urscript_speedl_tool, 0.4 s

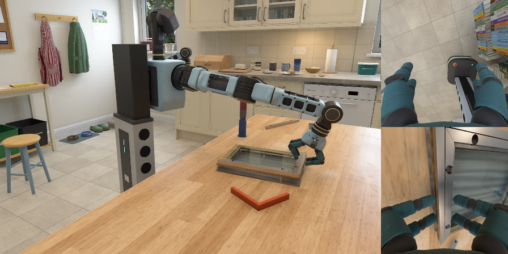R 411 442 1022, -34 92 18, -83 -38 40, 26, tips 19 -21 109, 19 21 109, -19 21 109, -19 -21 109. L -30 287 1902, 0 100 0, 62 0 -79, 112, tips 19 66 131, 19 -66 131, -19 -66 131, -19 66 131. Base. Camera 485, 0 28 96, 100 1 0

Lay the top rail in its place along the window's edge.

speedl(in_tool([-0.050, 0.049, -0.076, 0.14, -0.03, -0.06]), a=5) # right
rq_move(173) # right
set_thumb([0.000, -0.012, 0.005]) # right
set_index([0.000, 0.011, 0.005]) # right
set_middle([0.000, 0.011, 0.005]) # right
set_ring([0.000, -0.014, 0.005]) # right
speedl(in_tool([0.001, 0.000, 0.000, 0.00, 0.00, 0.00]), a=5) # left
rq_move(0) # left
set_thumb([0.000, 0.000, 0.000]) # left
set_index([0.000, 0.000, 0.000]) # left
set_middle([0.000, 0.000, 0.000]) # left
set_ring([0.000, 0.000, 0.000]) # left
set_base([0.000, 0.000, 0.000])
